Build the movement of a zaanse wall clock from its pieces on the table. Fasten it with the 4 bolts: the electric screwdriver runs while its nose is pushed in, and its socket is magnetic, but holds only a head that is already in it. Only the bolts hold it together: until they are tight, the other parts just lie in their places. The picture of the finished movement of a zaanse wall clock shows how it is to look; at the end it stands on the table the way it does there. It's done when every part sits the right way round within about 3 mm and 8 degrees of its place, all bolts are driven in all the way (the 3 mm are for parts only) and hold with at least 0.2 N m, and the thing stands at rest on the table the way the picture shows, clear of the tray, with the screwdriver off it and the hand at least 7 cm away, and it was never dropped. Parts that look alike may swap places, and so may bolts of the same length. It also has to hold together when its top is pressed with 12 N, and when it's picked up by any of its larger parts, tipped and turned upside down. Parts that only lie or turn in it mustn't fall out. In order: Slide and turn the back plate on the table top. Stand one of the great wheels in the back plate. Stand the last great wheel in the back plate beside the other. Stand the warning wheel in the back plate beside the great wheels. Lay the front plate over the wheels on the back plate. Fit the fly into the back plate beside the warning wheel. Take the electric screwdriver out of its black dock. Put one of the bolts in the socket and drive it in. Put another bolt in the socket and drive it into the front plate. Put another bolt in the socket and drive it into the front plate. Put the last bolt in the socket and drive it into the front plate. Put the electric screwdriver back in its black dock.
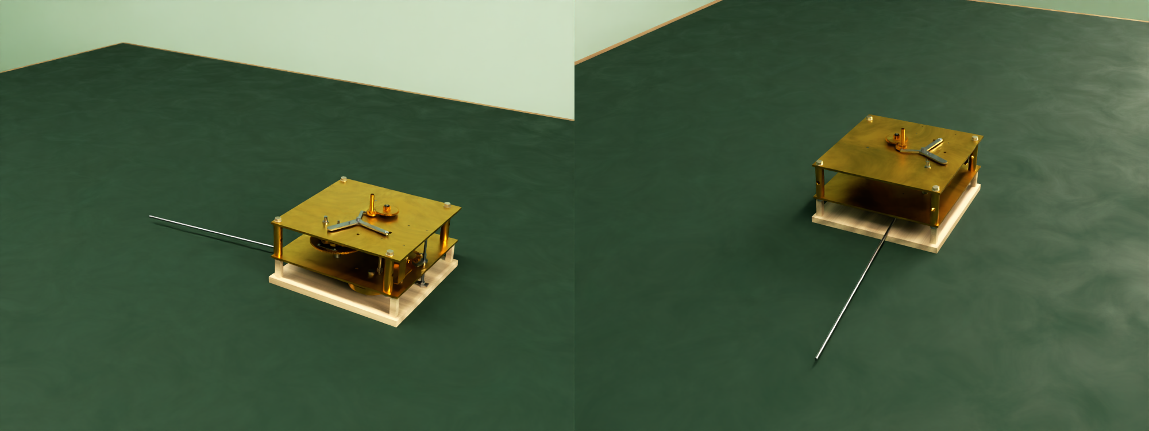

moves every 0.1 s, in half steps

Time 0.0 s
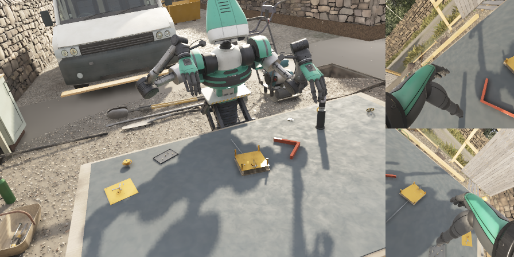C528 R487607545500600500527500404096t515488623i521606624m504606625r487607622l472604602e422616593 L611630537500600500474500596096t515512623i521394624m504394625r487393622l472396602e622645613

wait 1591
Rt500497499i500504498m500502499
Rt499489495i500513494m500509496r500505498l500502499
Rt499482490i500518490m500513492r500509495l499507495
Rt502480486i500521485m500519487r500518488l498515488
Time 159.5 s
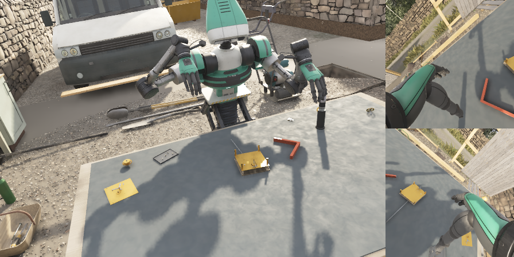C528 R487607545500600500527500404096t514474616i521619618m504617619r487614618l471608600e422616593 L611630537500600500474500596096t515512623i521394624m504394625r487393622l472396602e622645613

Rt501486488i500514488m500512490r500518486l498516485
Rt501493493i500507492m500510491
Rt498498497i500503496r500507494l500505494
Rt499499499l500504496
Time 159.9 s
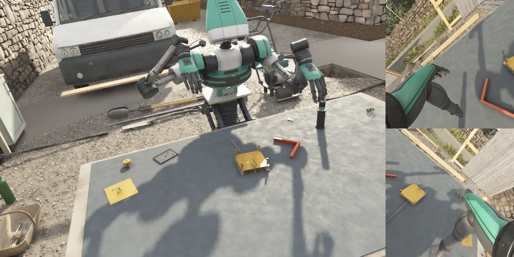C528 R487607545500600500527500404096t515464607i521630608m504630608r487630605l471620589e422616593 L611630537500600500474500596096t515512623i521394624m504394625r487393622l472396602e622645613

Rt500500499l499504496
Rl499504495
hold
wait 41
R505498503501500496500
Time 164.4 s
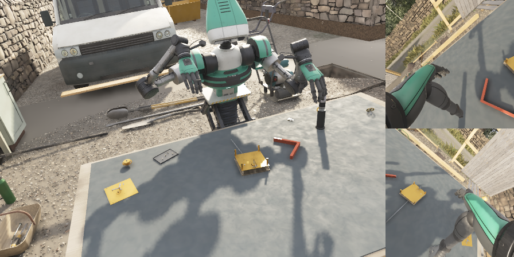C528 R487607545500600500527500404096t515464606i521630607m504630608r487631605l470624585e422616593 L611630537500600500474500596096t515512623i521394624m504394625r487393622l472396602e622645613

R513498505502498492500e495494505
R523498506503496486500e494490509
R533496506505496481500
R545492509509494473500
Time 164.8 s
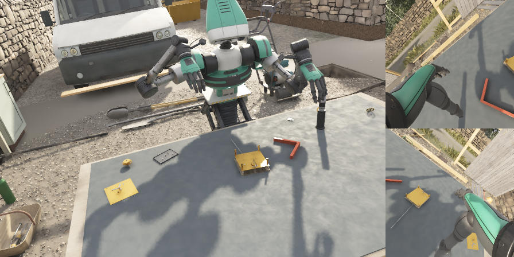C528 R492606546509600502529500404096t515464606i521630607m504630608r487631605l470624585e422615594 L611630537500600500474500596096t515512623i521394624m504394625r487393622l472396602e622645613

R553492511512494468500
R554488514513494464500
R553486518513494464500 L500498500
R551484519515494465500
